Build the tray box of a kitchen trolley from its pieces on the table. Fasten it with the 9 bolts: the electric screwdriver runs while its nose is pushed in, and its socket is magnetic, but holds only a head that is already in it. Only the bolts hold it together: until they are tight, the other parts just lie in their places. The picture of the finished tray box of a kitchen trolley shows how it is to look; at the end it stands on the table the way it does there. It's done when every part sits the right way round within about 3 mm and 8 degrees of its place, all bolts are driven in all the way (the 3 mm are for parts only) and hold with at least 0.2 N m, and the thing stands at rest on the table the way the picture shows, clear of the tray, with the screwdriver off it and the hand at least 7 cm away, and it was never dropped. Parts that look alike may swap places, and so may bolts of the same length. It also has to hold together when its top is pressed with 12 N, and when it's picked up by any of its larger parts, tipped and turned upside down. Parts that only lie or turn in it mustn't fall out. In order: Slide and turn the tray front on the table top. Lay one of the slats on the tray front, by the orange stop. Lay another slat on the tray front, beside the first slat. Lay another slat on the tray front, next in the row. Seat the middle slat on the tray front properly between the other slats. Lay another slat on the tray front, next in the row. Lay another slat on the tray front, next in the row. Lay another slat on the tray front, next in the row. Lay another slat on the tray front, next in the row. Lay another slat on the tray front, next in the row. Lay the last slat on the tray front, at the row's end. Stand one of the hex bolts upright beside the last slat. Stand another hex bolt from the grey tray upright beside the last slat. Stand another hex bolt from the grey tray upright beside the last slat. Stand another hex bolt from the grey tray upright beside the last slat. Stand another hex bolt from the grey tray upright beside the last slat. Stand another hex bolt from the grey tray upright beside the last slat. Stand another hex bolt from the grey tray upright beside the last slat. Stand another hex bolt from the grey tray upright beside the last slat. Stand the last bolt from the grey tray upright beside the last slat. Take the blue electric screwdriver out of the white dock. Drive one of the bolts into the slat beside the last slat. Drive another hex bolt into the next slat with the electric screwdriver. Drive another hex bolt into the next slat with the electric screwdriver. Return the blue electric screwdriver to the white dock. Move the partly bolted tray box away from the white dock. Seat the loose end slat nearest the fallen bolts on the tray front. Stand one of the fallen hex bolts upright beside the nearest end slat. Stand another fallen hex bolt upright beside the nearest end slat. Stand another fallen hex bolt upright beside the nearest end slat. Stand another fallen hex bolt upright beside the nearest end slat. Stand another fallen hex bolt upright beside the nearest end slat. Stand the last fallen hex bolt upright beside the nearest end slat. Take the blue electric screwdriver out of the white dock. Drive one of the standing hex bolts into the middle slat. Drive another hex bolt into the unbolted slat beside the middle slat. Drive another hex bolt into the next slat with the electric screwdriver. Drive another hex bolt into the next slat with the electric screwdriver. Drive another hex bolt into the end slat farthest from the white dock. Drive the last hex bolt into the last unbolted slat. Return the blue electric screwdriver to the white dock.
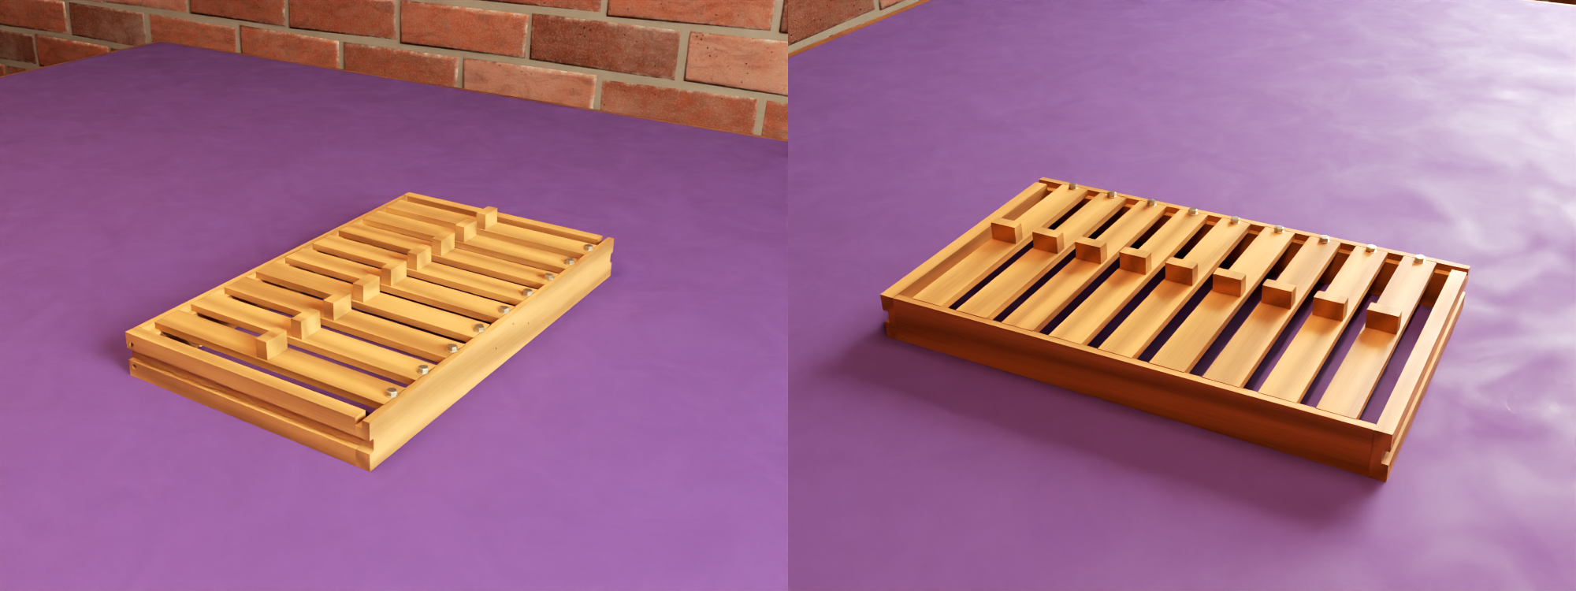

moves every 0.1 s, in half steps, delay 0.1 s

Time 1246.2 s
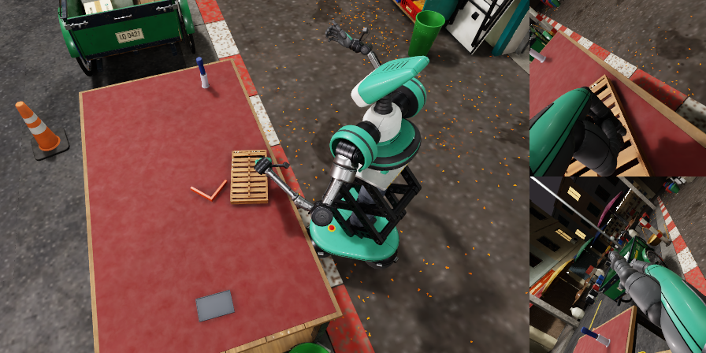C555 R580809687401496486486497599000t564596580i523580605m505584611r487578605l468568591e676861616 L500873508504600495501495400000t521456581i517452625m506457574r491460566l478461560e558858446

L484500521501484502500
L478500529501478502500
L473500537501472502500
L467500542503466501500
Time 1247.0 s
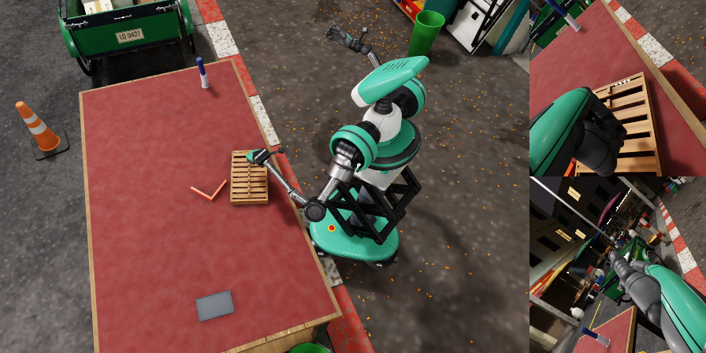C555 R580809687401496486486497599000t564596580i523580605m505584611r487578605l468568591e676861616 L488874523504600498540496408000t521456580i517453624m506457574r491460566l477461560e553860452

L466500545502464503500
L466500545500464504500
L464500546500464504500
L464502546502464503500
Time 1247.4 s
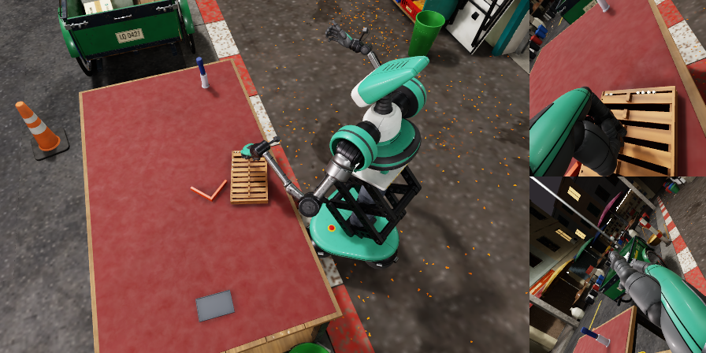C555 R580809687401496486486497599000t564596580i523580605m505584611r487578605l468568591e676861616 L481874533503600499563498422000t521456580i517453624m506457574r491460566l477461560e547860458

L466502545502464503500
L468504544499464503500
L473508537499470503500
L479516528502476503500
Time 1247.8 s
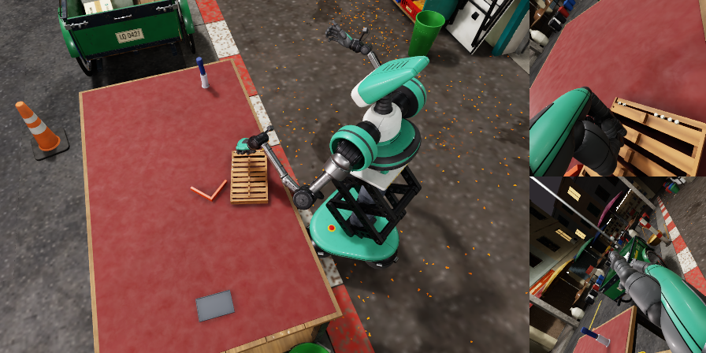C555 R580809687401496486486497599000t564596580i523580605m505584611r487578605l468568591e676861616 L473875542502600500581498441000t521456580i517453624m506457574r491460566l477461560e542861468

L488522519501486502500
L494524510
L498520504
L500514500
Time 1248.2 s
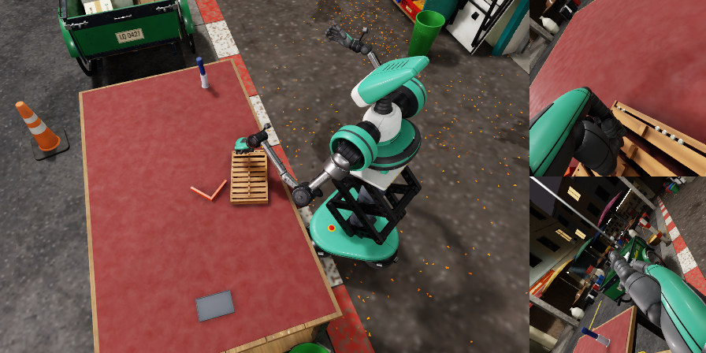C555 R580809687401496486486497599000t564596580i523580605m505584611r487578605l468568591e676861616 L471880546501600500586499448000t521456580i517453624m506457574r491460566l477461560e542862472

hold
hold
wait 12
L500502500
L499504498
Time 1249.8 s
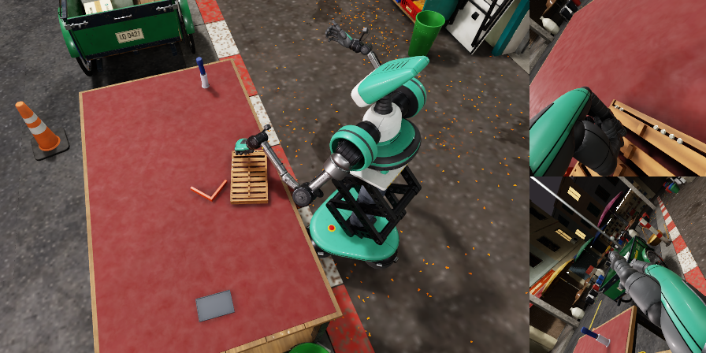C555 R580809687401496486486497599000t564596580i523580605m505584611r487578605l468568591e676861616 L471881546501600500585499448000t521456580i517453624m506457574r491460566l477461560e542863472

L500506500
L500510500501500502500
L500512500
L500512500
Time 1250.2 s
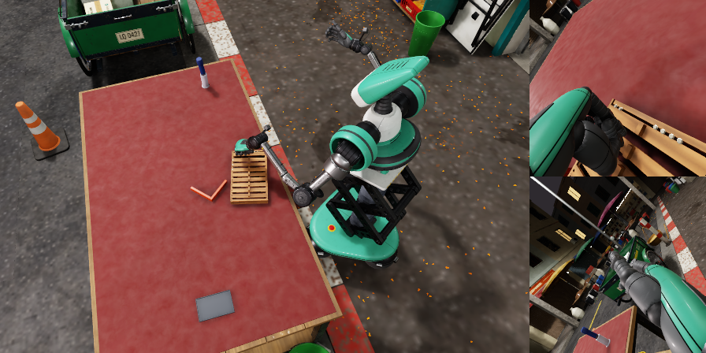C555 R580809687401496486486497599000t564596580i523580605m505584611r487578605l468568591e676861616 L471882546500600500585500448000t521456580i517453624m506457574r491460566l477461560e543863472

L500512500
L500510500
L500506500
L500504500
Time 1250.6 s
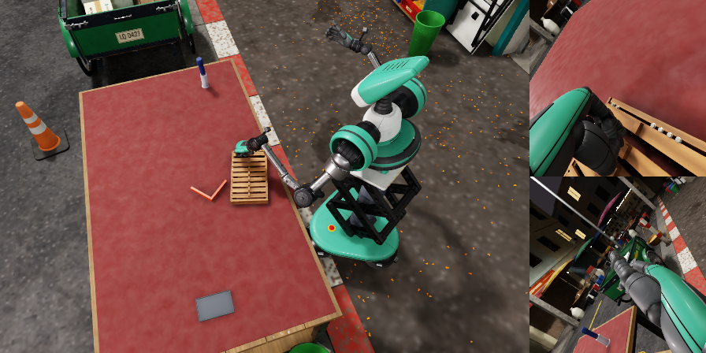C555 R580809687401496486486497599000t564596580i523580605m505584611r487578605l468568591e676861616 L471885546500600501585500448000t521456580i517453624m506457574r491460566l477461560e544864472

hold
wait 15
L501500502
hold
hold
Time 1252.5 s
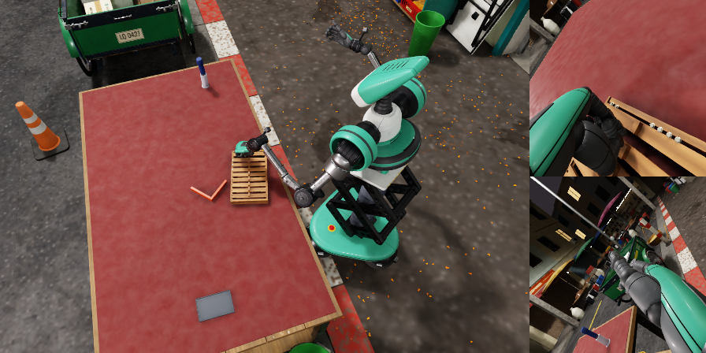C555 R580809687401496486486497599000t564596580i523580605m505584611r487578605l468568591e676861616 L471885546500600500586500448000t521456580i517453624m506457574r491460566l477461560e544864472

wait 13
L501498502
hold
hold
L500500500
hold
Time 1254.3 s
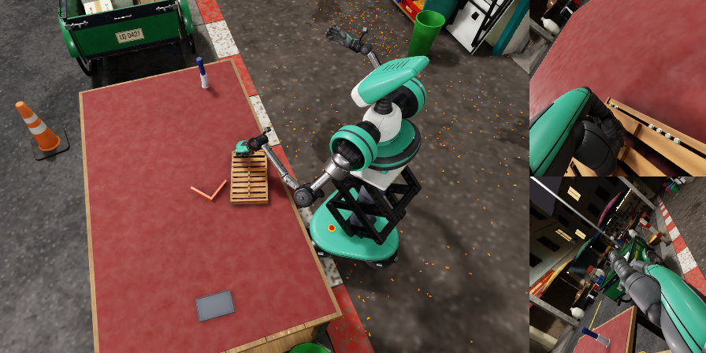C555 R580809687401496486486497599000t564596580i523580605m505584611r487578605l468568591e676861616 L471885546500600500586500448000t521456580i517453624m506457574r491460566l477461560e544864472

hold
hold
hold
hold
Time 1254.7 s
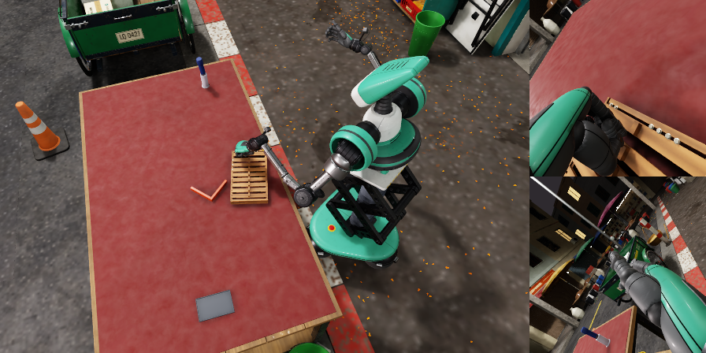C555 R580809687401496486486497599000t564596580i523580605m505584611r487578605l468568591e676861616 L471885546500600500585500448000t521456580i517453624m506457574r491460566l477461560e544864472

hold
hold
hold
hold
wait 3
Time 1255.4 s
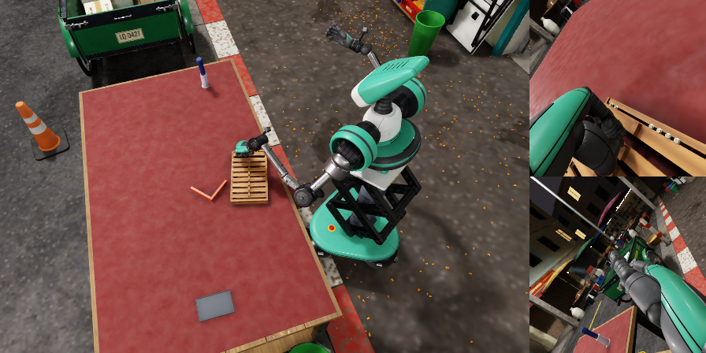C555 R580809687401496486486497599000t564596580i523580605m505584611r487578605l468568591e676861616 L471885546500600500586500448000t521456580i517453624m506457574r491460566l477461560e544864472

L499500503
hold
hold
hold
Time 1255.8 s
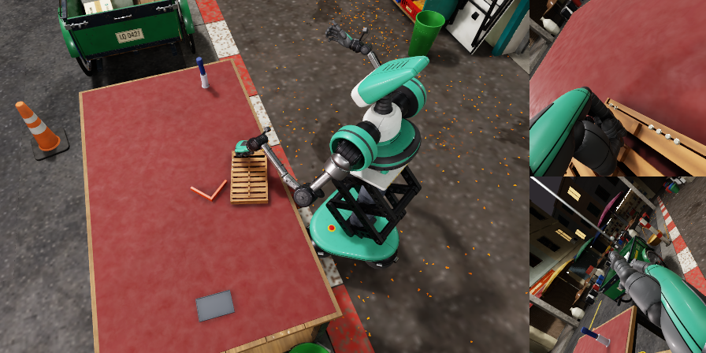C555 R580809687401496486486497599000t564596580i523580605m505584611r487578605l468568591e676861616 L471886547500600500585500448000t521456580i517453624m506457574r491460566l477461560e544864472

hold
hold
hold
hold
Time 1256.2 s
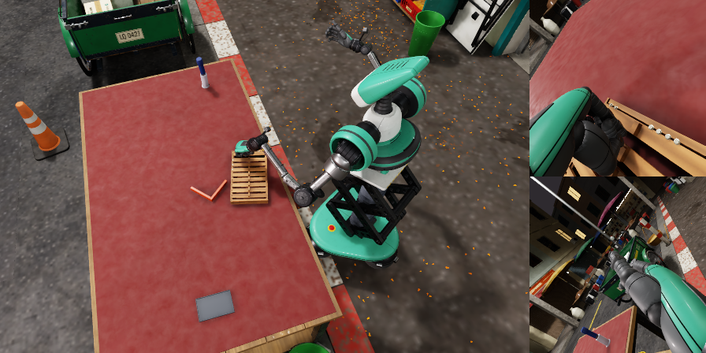C555 R580809687401496486486497599000t564596580i523580605m505584611r487578605l468568591e676861616 L471886547500600500586500448000t521456580i517453624m506457574r491460566l477461560e544864472

hold
hold
hold
hold
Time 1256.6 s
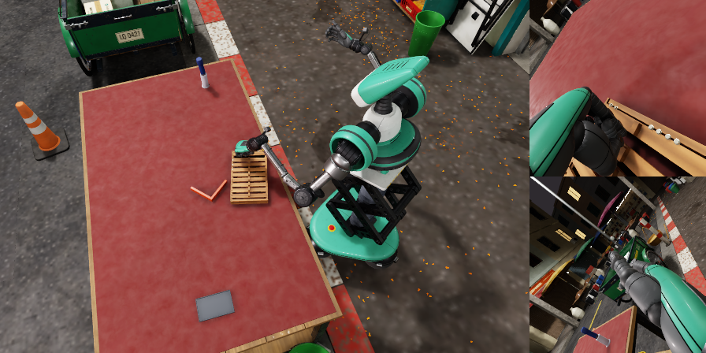C555 R580809687401496486486497599000t564596580i523580605m505584611r487578605l468568591e676861616 L471886547500600500586500448000t521456580i517453624m506457574r491460566l477461560e544864472

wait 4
L500496500
L499492498
L501486497
L502476499
L500454500
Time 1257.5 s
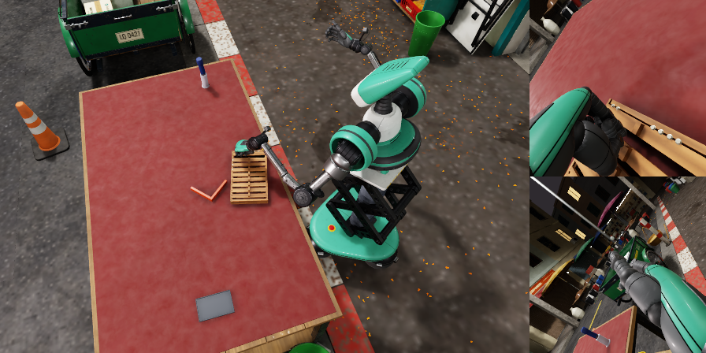C555 R580809687401496486486497599000t564596580i523580605m505584611r487578605l468568591e676861616 L471884546500600500586500448000t521456580i517453624m506457574r491460566l477461560e543863472

L501438502
L501442502
L500458500
L500478500
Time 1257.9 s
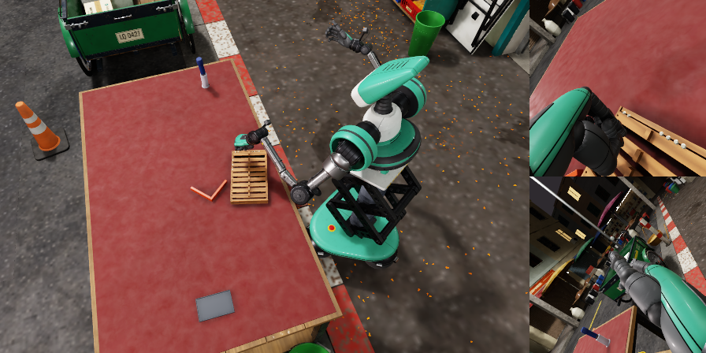C555 R580809687401496486486497599000t564596580i523580605m505584611r487578605l468568591e676861616 L471872547500600501585500448000t521456580i517453624m506457574r491460566l477461560e540861474

hold
hold
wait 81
L500494500
L502480499500506500500
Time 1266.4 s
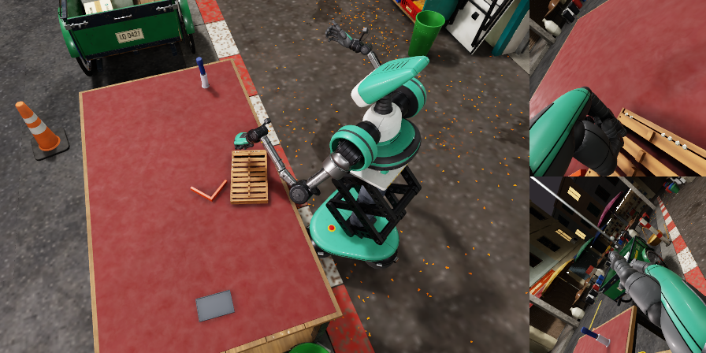C555 R580809687401496486486497599000t564596580i523580605m505584611r487578605l468568591e676861616 L471871547500600500585500448000t521456580i517453624m506457574r491460566l477461560e539860474

L503460498500514500500
L508432498500522500500
L510410497500528500500
L511398496500532500500
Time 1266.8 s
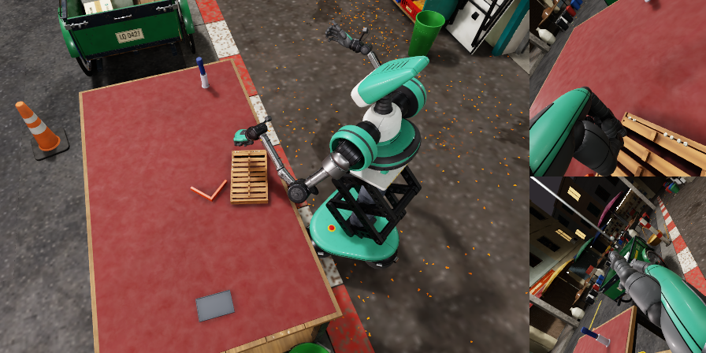C555 R580809687401496486486497599000t564596580i523580605m505584611r487578605l468568591e676861616 L472862546500600500580500440000t521456580i517453624m506457574r491460566l477461560e536857474

L512396497500532500500e460460523
L510398497500532500500
L508410498499530498500
L508432498499522498500e470454504
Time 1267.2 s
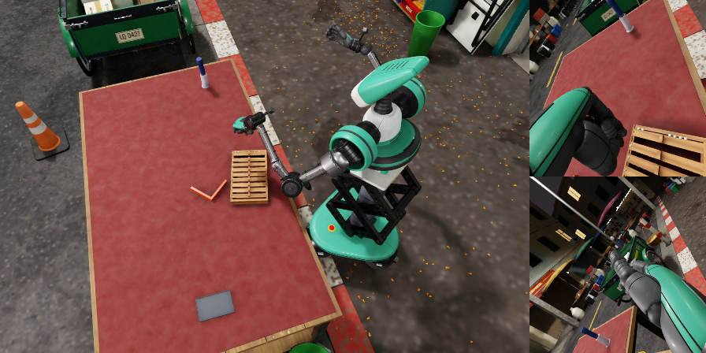C555 R580809687401496486486497599000t564596580i523580605m505584611r487578605l468568591e676862616 L474840546499600500564501423000t521456580i517453624m506457574r491460566l477461560e527849478

L503458498502514499500e480462489
L502480499502506499500
hold
hold
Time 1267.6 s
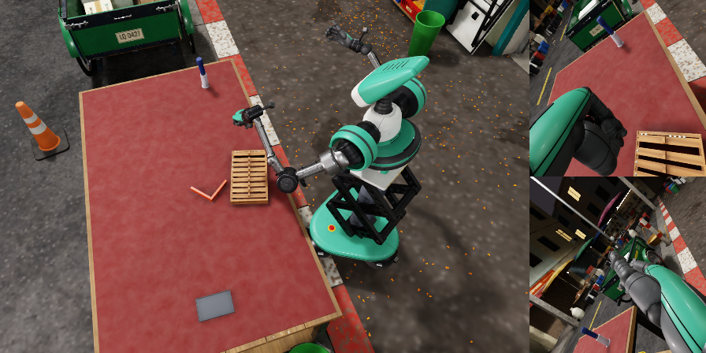C555 R580809687401496486486497599000t564596580i523580605m505584611r487578605l468568591e676861616 L475830545500600500554500416000t521456580i517453624m506457574r491460566l477461560e522841478

hold
hold
hold
hold
B502499502
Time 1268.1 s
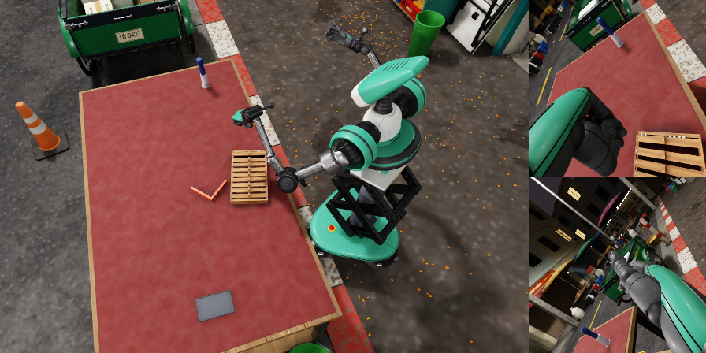C555 R580809687401496486486497599000t564596580i523580605m505584611r487578605l468568591e676861616 L475830546500600500554500416000t521456580i517453624m506457574r491460566l477461560e522841478

B507498508
B513496517
B520494525
B526491532
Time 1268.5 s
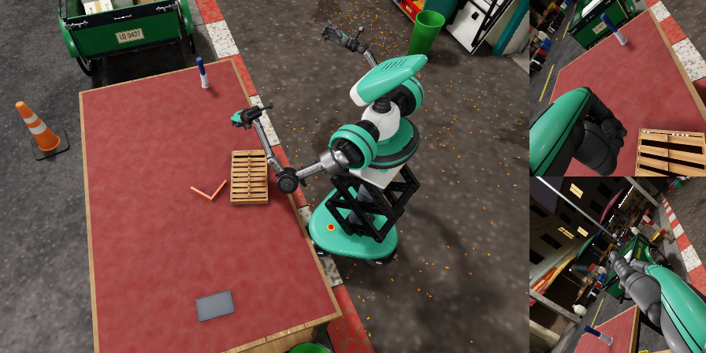C555 R572809688402496483483496598000t564596580i523580605m505584611r487578605l468568591e672861620 L472830543500600501557501418000t521456580i517453624m506457574r491460566l477461560e522841478

B531490537
B534489542
B537489546
B539489548
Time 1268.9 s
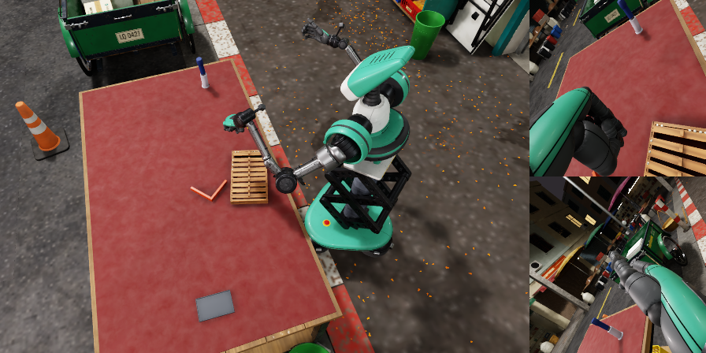C555 R545809693404496471471497596000t564596580i523580605m505584611r487578605l468568591e654861635 L463830537500600500566500425000t521456580i517453624m506457574r491460566l477461560e520841477

B539488548
B538488546
B535489543
B532491539
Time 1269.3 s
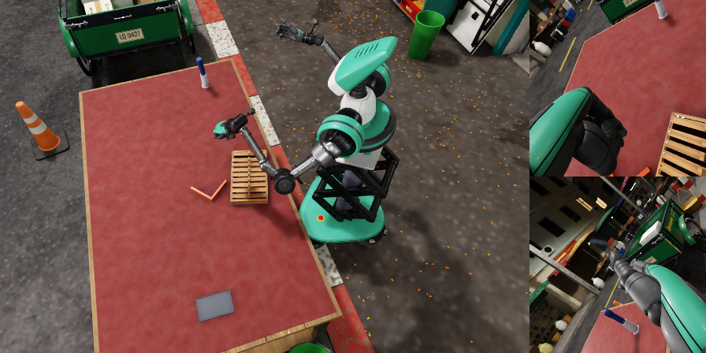C555 R512810693409496458458497591000t564596580i523580605m505584611r487578605l468568591e628861651 L453830527500600500576500435000t521456580i517453624m506457574r491460566l477461560e518841476

B527492534
B521493526
B515495518
B508497510
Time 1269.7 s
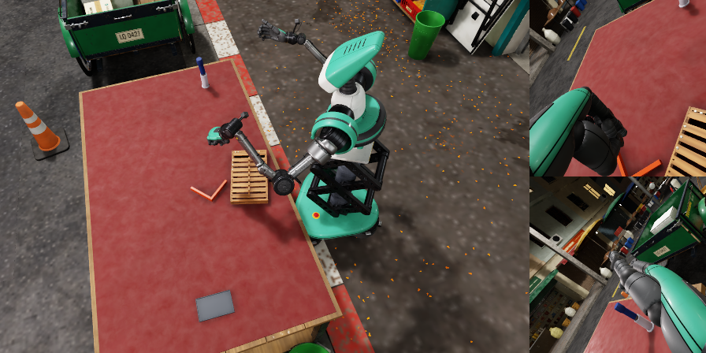C555 R490810691414496450450497587000t564596580i523580605m505584611r487578605l468568591e608861660 L446830520500600500582500443000t521456580i517453624m506457574r491460566l477461560e517841475

B504497506
B507494511
L502498499 B514488522
B521482533
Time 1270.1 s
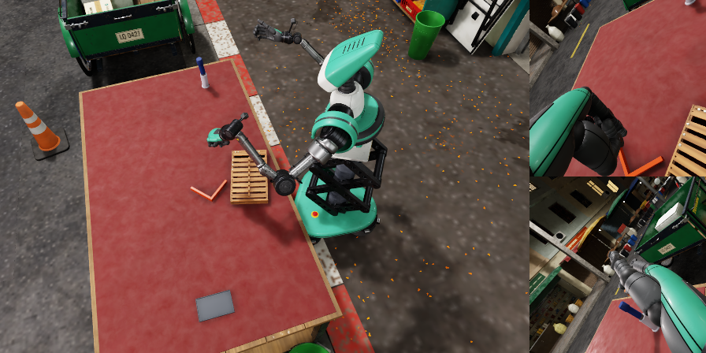C555 R485808689415496447447496585000t564596580i523580605m505584611r487578605l468568591e602861663 L447830517499600501584501446000t521456580i517453624m506457574r491460566l477461560e517841475

B528477542
B533473549
B536471554
B537470557
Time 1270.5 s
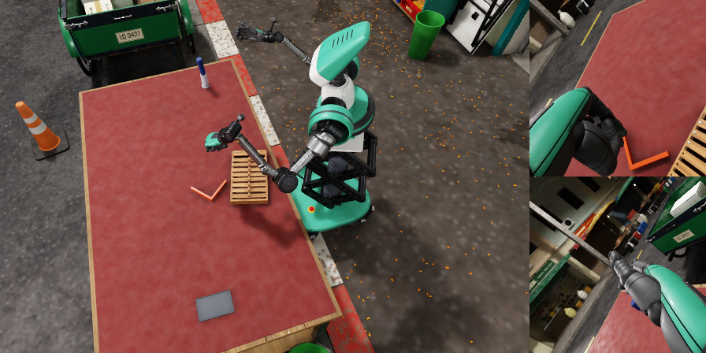C555 R459809687423496436436497577000t564596580i523580605m505584611r487578605l468568591e581861675 L444830511500600500590500457000t521456580i517453624m506457574r491460566l477461560e519841478

B537470557
B535472554
B531475547
B526479539
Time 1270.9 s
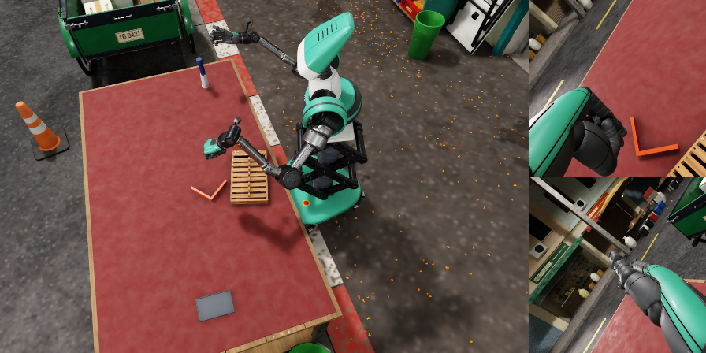C555 R428810678435496424424497565000t564596580i523580605m505584611r487578605l468568591e550861686 L442830502500600500596500473000t521456580i517453624m506457574r491460566l477461560e522841482

B519484529
B511490518
hold
hold
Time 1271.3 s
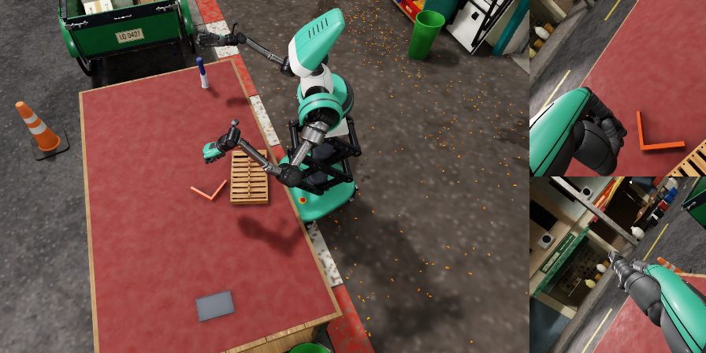C555 R414810672441496420420497559000t564596580i523580605m505584611r487578605l468568591e533861691 L442830498500600500598500480000t521456580i517453624m506457574r491460566l477461560e524841484

hold
hold
hold
hold
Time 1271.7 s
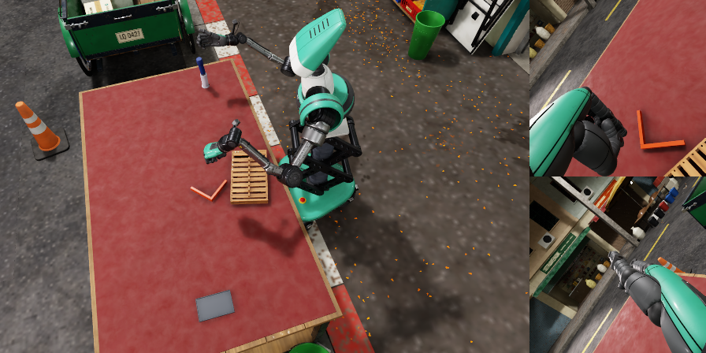C555 R415809672441496420420497560000t564596580i523580605m505584611r487578605l468568591e533861691 L442830498500600500598500480000t521456580i517453624m506457574r491460566l477461560e524841484

hold
hold
hold
hold
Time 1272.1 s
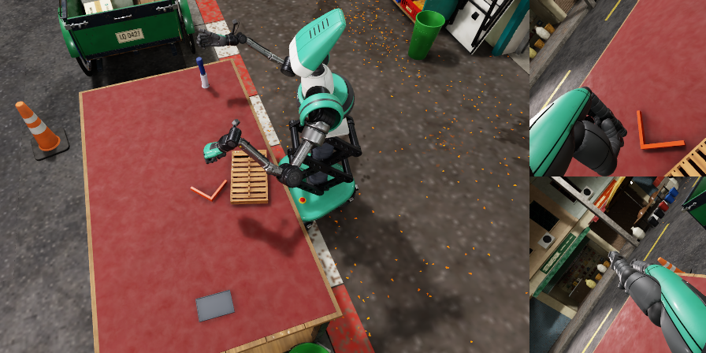C555 R415809672440496420420497560000t564596580i523580605m505584611r487578605l468568591e533861691 L442830498500600500598500480000t521456580i517453624m506457574r491460566l477461560e524841484

hold
R500502504
R502508511
R504520523500498500500
R505532536500496500500
R506544550500494500500
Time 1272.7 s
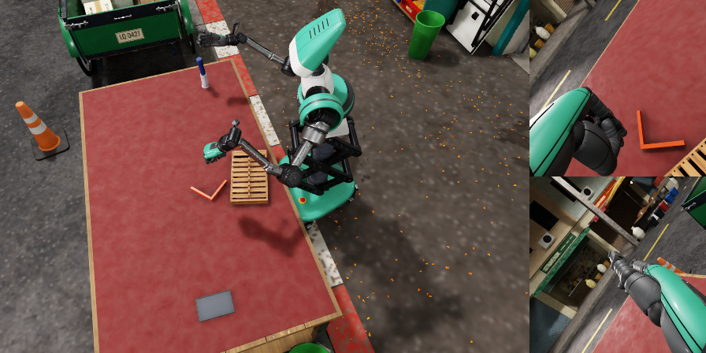C555 R415811675441496419419497559000t564596580i523580605m505584611r487578605l468568591e534861691 L442830498500600500598500480000t521456580i517453624m506457574r491460566l477461560e524841484

R508554562500492500500
R509562568500492500500
R509564568500492500500
R508564569500492500500
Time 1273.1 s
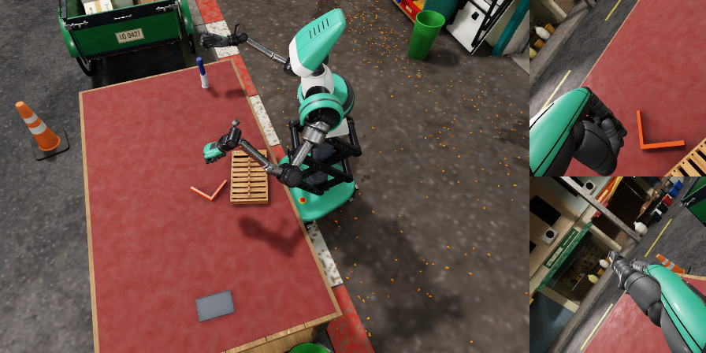C555 R417823687445496416417497555000t564596580i523580605m505584611r487578605l468568591e537862692 L442830498500600500598500480000t521456580i517453624m506457574r491460566l477461560e524841484

R509560571500492500500
R509560571500492500500
R509564568502494499500
R508558562502494499500
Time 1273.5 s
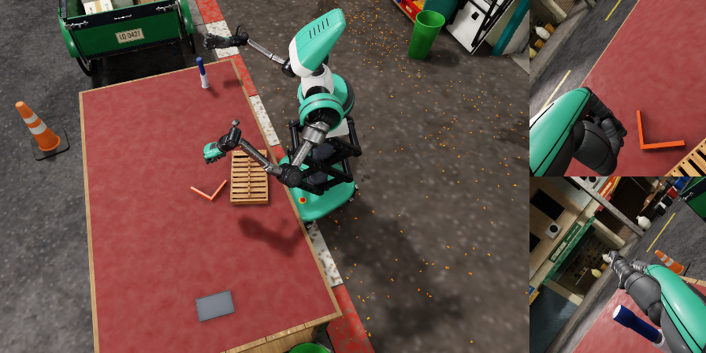C555 R419836702450496413413497550000t564596580i523580605m505584611r487578605l468568591e534862691 L442830498500600500598500480000t521456580i517453624m506457574r491460566l477461560e524841484

R507548556500494500500
R504536544500496500500
R504524528
R504512514502498499500
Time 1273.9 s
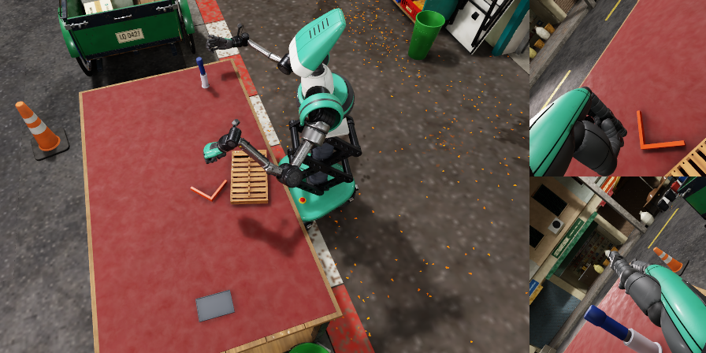C555 R420847714454496411411497546000t564596580i523580605m505584611r487578605l468568591e529858693 L442830498500600500598500480000t521456580i517453624m506457574r491460566l477461560e524841484

R501504506
hold
hold
hold
hold
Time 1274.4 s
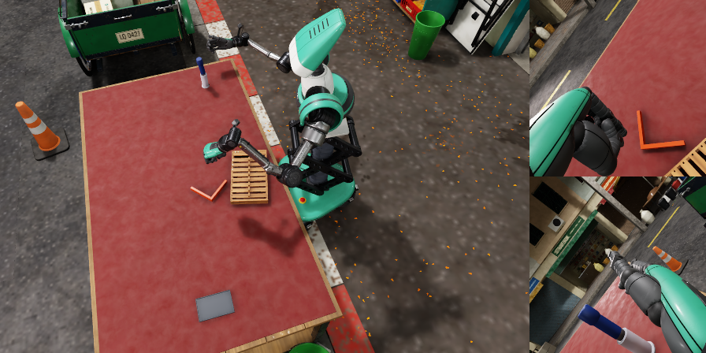C555 R421849716455497411411497545000t564596580i523580605m505584611r487578605l468568591e528857694 L442830498500600500598500480000t521456580i517453624m506457574r491460566l477461560e524841484

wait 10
R499500498
R493500492
R482498485
R469496474
R458496464
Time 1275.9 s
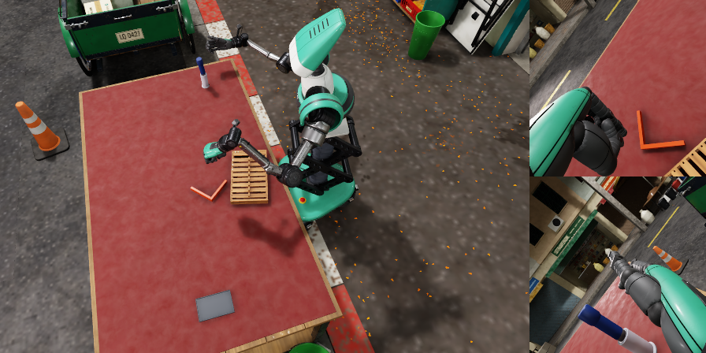C555 R419849715455496411411497545000t564596580i523580605m505584611r487578605l468568591e527857693 L442830498500600500598500480000t521456580i517453624m506457574r491460566l477461560e524841484

R449496456
R443496450499502498500
R439496447
R440496449
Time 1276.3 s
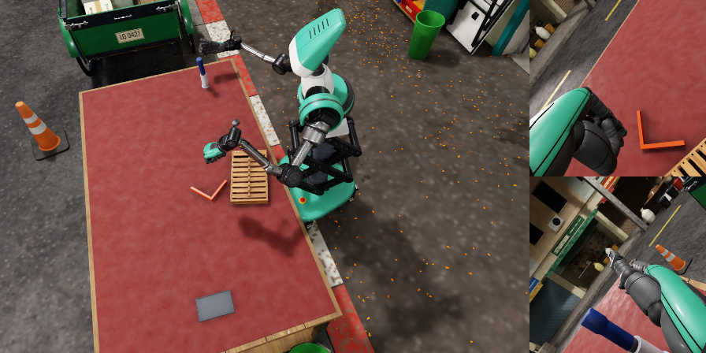C555 R408848705455496411411497545000t564596580i523580605m505584611r487578605l468568591e521856689 L442830498500600500598500480000t521456580i517453624m506457574r491460566l477461560e524841484

R443496450
R450498450
R466496453
R486498455
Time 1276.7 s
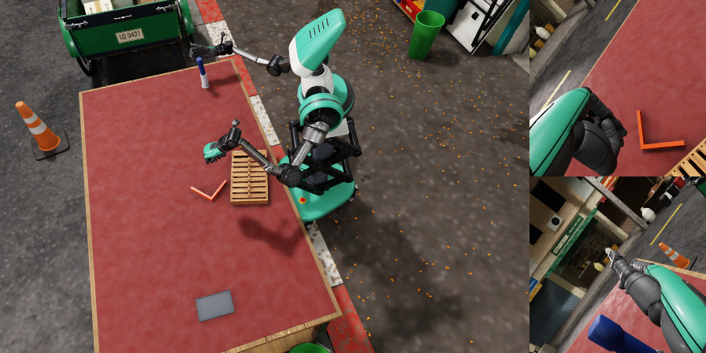C555 R396848694455496411411497545000t564596580i523580605m505584611r487578605l468568591e512854684 L442830498500600500598500480000t521456580i517453624m506457574r491460566l477461560e524841484

R506498458
R518498459
R523500464
R522500466
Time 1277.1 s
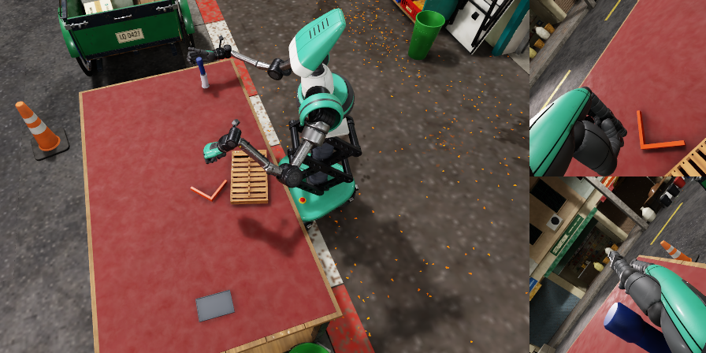C555 R396848685454497411411498546000t564596580i523580605m505584611r487578605l468568591e515859681 L442830498500600500598500480000t521456580i517453624m506457574r491460566l477461560e524841484

R521500472
R517498477
R513498483
R509500488
